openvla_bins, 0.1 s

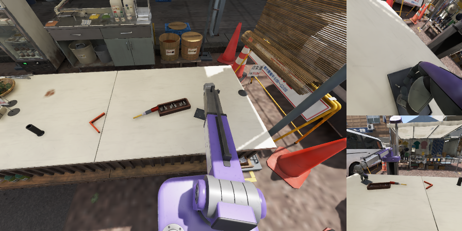R 284 -19 1100, -5 42 91, 22 89 -40, 0, tips 18 36 104, 19 60 104, 7 37 87, -9 32 79, -18 32 70. Base. Head -5 54. Camera 1653, 0 -59 -81

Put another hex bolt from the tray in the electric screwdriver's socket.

131 128 130 128 129 129 0 128 128 128 128 128 128 128 128 128 128 128 128 128 128 128 128 128 128 128 128
